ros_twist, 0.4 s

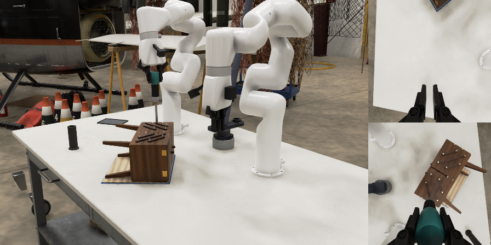R 311 -73 352, 4 25 -97, 99 -13 0, 37. L 393 425 281, 1 0 -100, -96 -27 -1, 12. Camera 1191 1366 635, -56 -78 -27, -81 58 -2

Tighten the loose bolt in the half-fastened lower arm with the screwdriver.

right_twist: {linear: {x: -0.002, y: 0.001, z: 0.008}, angular: {x: 0.00, y: 0.00, z: 0.00}}
right_gripper: {position: 0.027}
left_twist: {linear: {x: 0.000, y: 0.000, z: 0.000}, angular: {x: 0.00, y: 0.00, z: 0.00}}
left_gripper: {position: 0.012}
